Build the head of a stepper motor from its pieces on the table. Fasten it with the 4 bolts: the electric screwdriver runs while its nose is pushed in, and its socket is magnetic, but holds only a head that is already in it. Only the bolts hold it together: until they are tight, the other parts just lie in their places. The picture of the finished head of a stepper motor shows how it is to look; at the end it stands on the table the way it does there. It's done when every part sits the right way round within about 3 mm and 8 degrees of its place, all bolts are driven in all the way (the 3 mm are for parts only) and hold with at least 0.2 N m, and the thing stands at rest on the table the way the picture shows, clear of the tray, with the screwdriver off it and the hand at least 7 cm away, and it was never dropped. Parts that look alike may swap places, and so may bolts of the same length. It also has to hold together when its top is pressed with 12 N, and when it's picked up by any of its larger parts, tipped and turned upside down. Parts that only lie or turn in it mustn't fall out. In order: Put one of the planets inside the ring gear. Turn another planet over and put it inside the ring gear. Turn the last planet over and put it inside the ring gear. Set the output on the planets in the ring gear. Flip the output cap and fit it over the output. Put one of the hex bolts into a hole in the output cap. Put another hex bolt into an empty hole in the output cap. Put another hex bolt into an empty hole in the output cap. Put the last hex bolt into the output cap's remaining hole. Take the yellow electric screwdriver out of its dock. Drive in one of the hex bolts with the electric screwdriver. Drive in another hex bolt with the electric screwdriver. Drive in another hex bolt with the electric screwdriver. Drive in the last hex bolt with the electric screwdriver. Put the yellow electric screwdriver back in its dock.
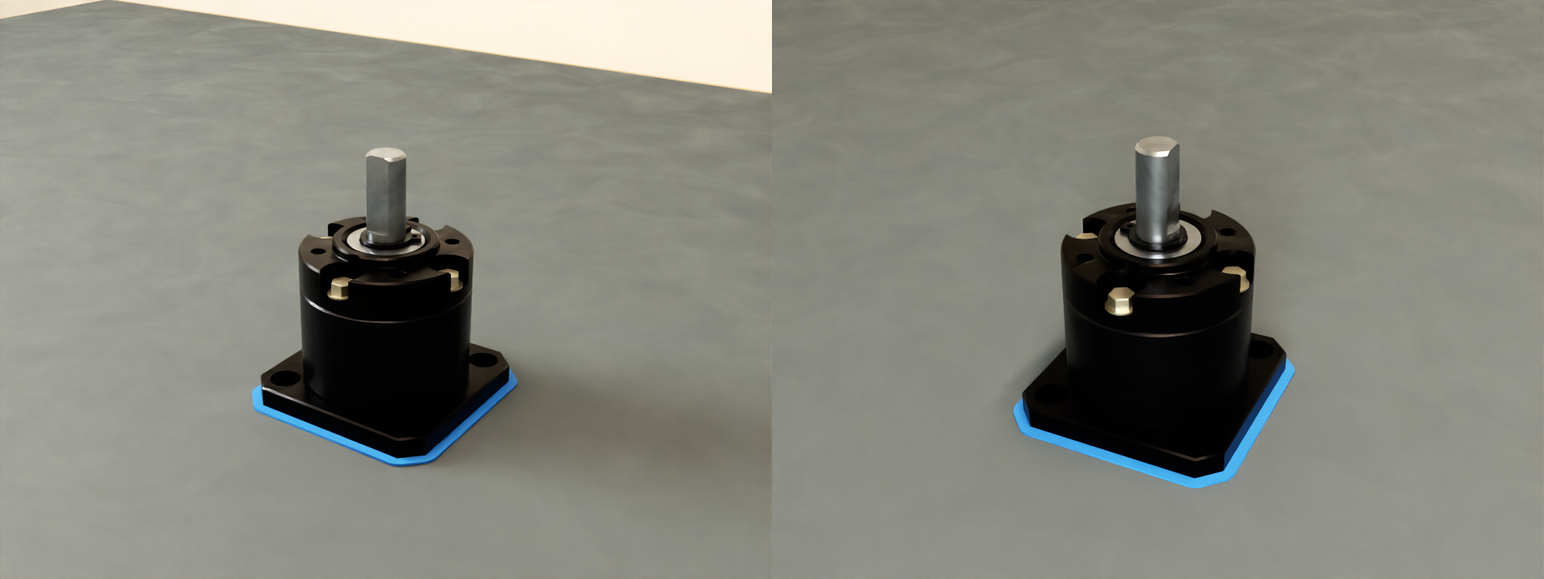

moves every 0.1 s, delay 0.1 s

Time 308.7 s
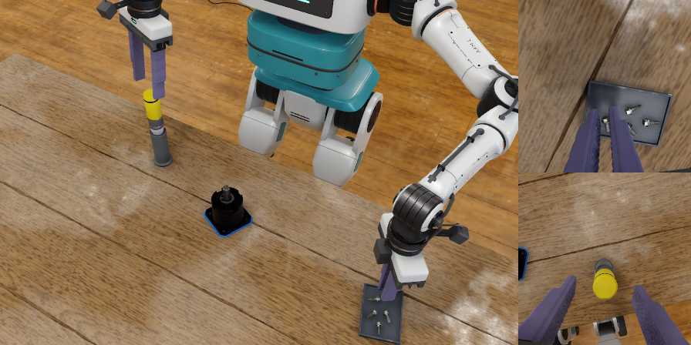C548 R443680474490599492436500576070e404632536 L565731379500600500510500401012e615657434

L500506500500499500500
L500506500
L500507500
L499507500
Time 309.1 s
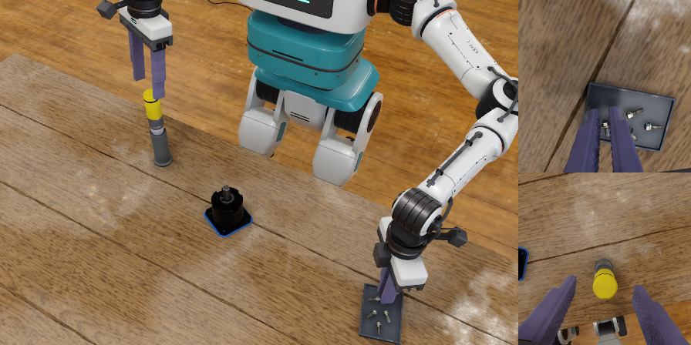C548 R443680474490599492436500576070e404632536 L565734379500600500511500401012e615658434

L499506501
L500504501
L500502500
hold
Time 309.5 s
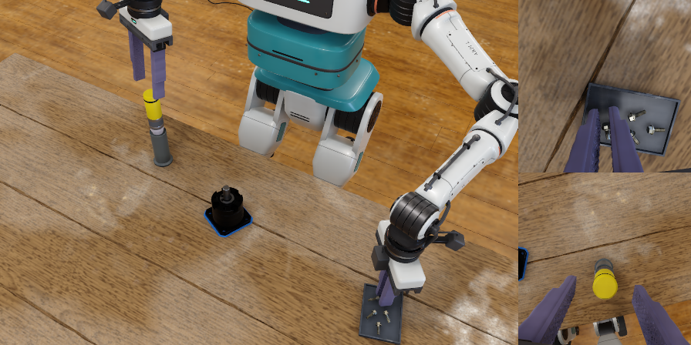C548 R443680474490599492436500576070e404632536 L565736379500600500511500401012e614659434

L500500500
hold
hold
L500500500500500500496
hold
L500500500500500500496
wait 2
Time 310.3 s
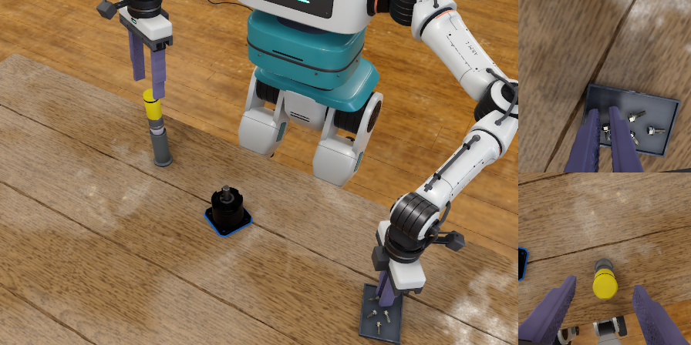C548 R443680474490599492436500576070e404632536 L565737379500600500511500401008e614659434

L500500500500500500497
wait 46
L500498500e500495499
L500494500
L499488500500499500500
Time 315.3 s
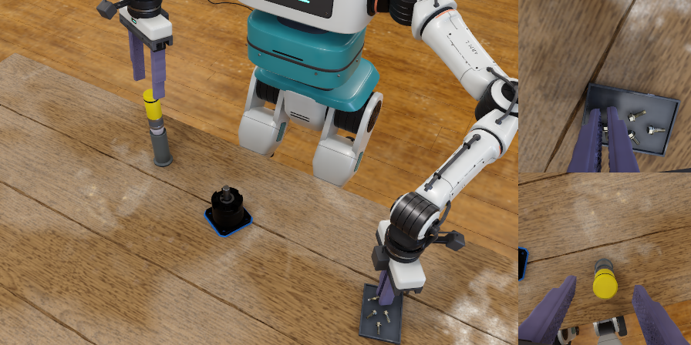C548 R443680474490599492435500576070e404632536 L565736379500600500511500401008e614658434

L497482501500496501500
L491478503502490504500
L484476506503482507500
L475478510505472510500
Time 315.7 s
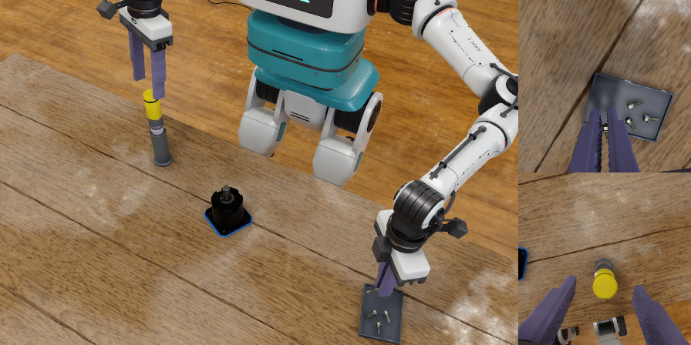C548 R443680474490599492436500576070e404632536 L562728380495600502522503403008e615656434

L467480514508465512500
L463484517511460514500
L460487519514458514500
L459490521517458514500e506503503
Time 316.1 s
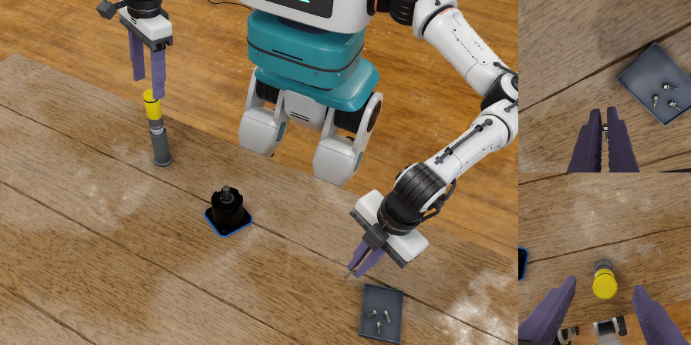C548 R443680474490599492436500576070e404632536 L547719386475597506568522430008e617656435

L457492521520459514500
L457494520522460513500
L456495518525461513500
L456495518527463512500
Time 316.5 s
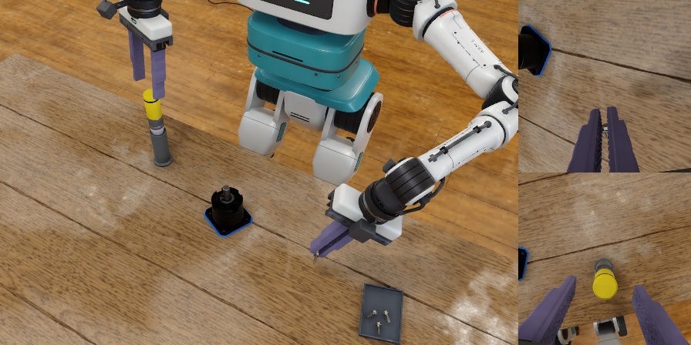C548 R443680474490599492436500576070e404632536 L528716394451586510586550491008e619658436

L456495518529464512500e498508501
L457494520532466511500
L459495521534468511500
L458497521536471511500
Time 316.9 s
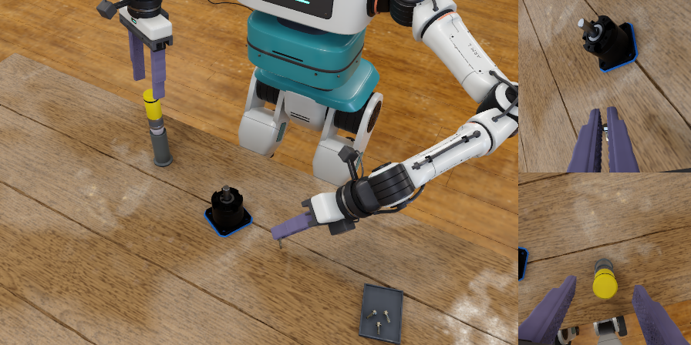C548 R443680474490599492435500576070e404632536 L509714402430570515564551557008e617662437

L458498519537473510500
L462498516534477508500
L469498514529482507500
L478498510521488506500
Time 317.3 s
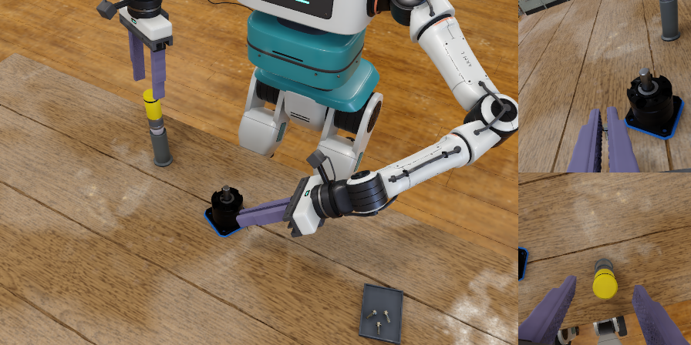C548 R443680474490599492435500576070e404632536 L491713410415551517529517594008e613670437

L486498506514492504500
L493499502
hold
L500501500500500500500
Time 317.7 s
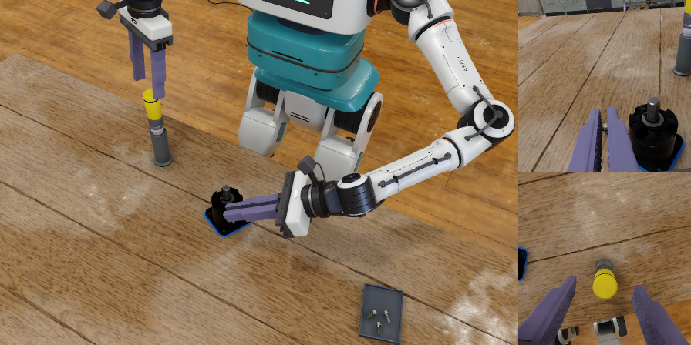C548 R443680474490599492436500576070e404632536 L486712412411543516518501598008e611673438

hold
hold
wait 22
L500500503
L501500508
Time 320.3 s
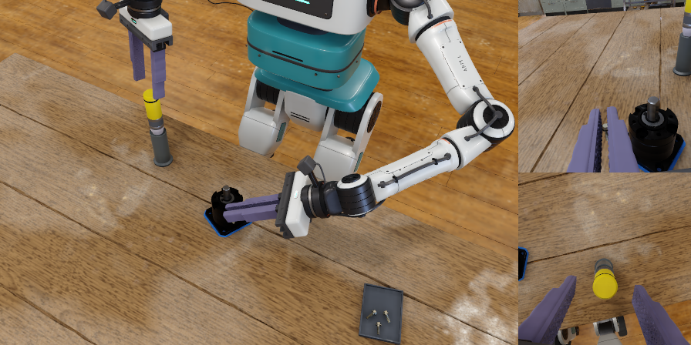C548 R443680474490599492436500576070e404632536 L486713412411543516518501598008e611674438

L501501514e507496501
L502502520
L502502522
L502504520
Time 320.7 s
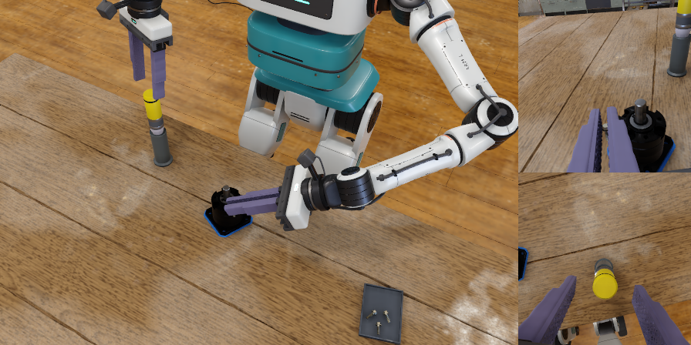C548 R443680474490599492436500576070e404632536 L486713418411543516518501598008e614672438

L500505513
L499507506
L499507501
L499507500
